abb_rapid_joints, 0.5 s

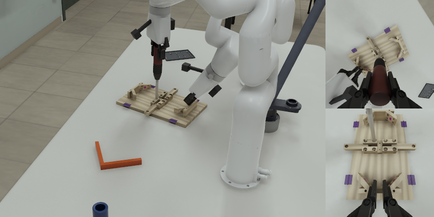R joints 54 6 16 142 -55 45 131, 282 9 75, 53 -15 -83, -28 -96 -1, 11. L joints 11 6 33 110 -3 64 90, 422 -13 235, 1 -1 -100, 69 -72 1, 34. Camera 65 1464 896, 19 -84 -51, -97 -24 4
T_ROB_R: MoveAbsJ [53.8,5.7,16.1,142.0,-54.6,44.5,130.5], vmax, fine, tool0;
T_ROB_R: g_MoveTo 11.4;
T_ROB_L: MoveAbsJ [11.1,5.5,33.4,110.5,-3.2,64.2,89.6], vmax, fine, tool0;
T_ROB_L: g_MoveTo 33.8;

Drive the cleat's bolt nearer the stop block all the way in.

T_ROB_R: MoveAbsJ [53.7,6.5,15.9,142.4,-55.7,43.9,131.6], vmax, fine, tool0;
T_ROB_R: g_MoveTo 11.3;
T_ROB_L: MoveAbsJ [11.2,5.9,33.4,110.9,-3.5,64.0,89.8], vmax, fine, tool0;
T_ROB_L: g_MoveTo 0.0;
